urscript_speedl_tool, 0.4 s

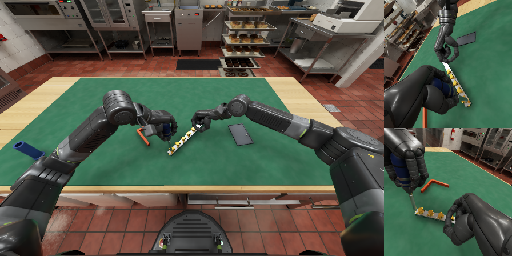R 20 461 380, -37 89 -28, -67 -5 74, 0, tips 18 43 107, 19 51 108, 7 45 64, -11 43 57, -22 42 52. L -99 414 320, 3 100 -1, -71 1 -71, 23, tips 23 -26 124, 24 -64 125, 6 -64 124, -10 -43 56, -22 -42 50. Base. Head 0 46. Camera 589, 0 76 65, 100 0 0

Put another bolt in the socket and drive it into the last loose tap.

speedl(in_tool([0.050, 0.049, 0.051, 0.02, 1.17, 0.12]), a=5) # right
rq_move(255) # right
set_thumb([0.000, 0.000, 0.000]) # right
set_index([0.000, 0.000, 0.000]) # right
set_middle([0.000, 0.000, 0.000]) # right
set_ring([0.000, 0.000, 0.000]) # right
set_little([0.000, 0.000, 0.000]) # right
speedl(in_tool([0.001, -0.001, 0.019, 0.00, 0.00, 0.00]), a=5) # left
rq_move(233) # left
set_thumb([0.000, 0.000, 0.000]) # left
set_index([0.000, 0.000, 0.000]) # left
set_middle([0.000, 0.000, 0.000]) # left
set_ring([0.000, 0.000, 0.000]) # left
set_little([0.000, 0.000, 0.000]) # left
set_base([0.000, 0.000, 0.000])
set_head([0.00, 0.00])
